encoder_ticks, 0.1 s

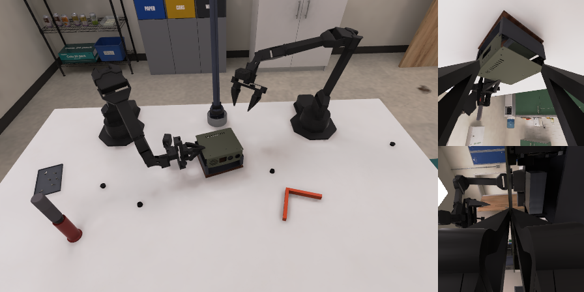R joints 36 29 116 103 80 124, 294 -63 108, -33 94 -2, 1 -2 -100, 1. L joints 93 -10 115 -34 59 69, 137 104 190, 46 -34 -82, 60 80 1, 66. Camera 974 6 810, -70 0 -71, 2 100 -2
2453,2384,3366,3217,2955,3454,1,3108,1935,3352,1666,2722,2836,66

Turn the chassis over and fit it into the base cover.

2453,2384,3365,3208,2944,3460,0,3108,1935,3352,1666,2722,2836,66
